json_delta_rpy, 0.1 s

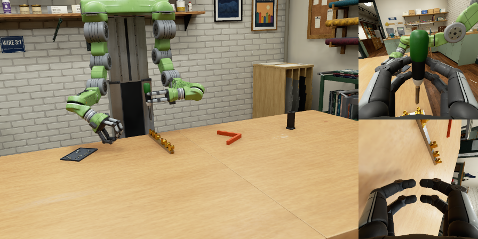R 558 -205 825, 47 65 -60, 43 42 80, 6, tips 18 -11 130, 18 11 130, -18 11 130, -18 -11 130. L 397 -11 964, -14 -99 -3, -98 14 -12, 22, tips 18 19 145, 18 -19 145, -18 -19 145, -18 19 145. Base. Camera 1921 -415 1242, -91 34 -25, 36 93 -5

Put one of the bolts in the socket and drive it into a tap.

{"right": {"position": {"x": -3.4, "y": -7.5, "z": -1.1}, "rotation": {"roll": -6.4, "pitch": -2.1, "yaw": 5.7}, "grip": 0.06}, "left": {"position": {"x": -2.0, "y": 1.7, "z": -8.3}, "rotation": {"roll": 0.1, "pitch": -0.3, "yaw": -0.4}, "grip": 0.06}}
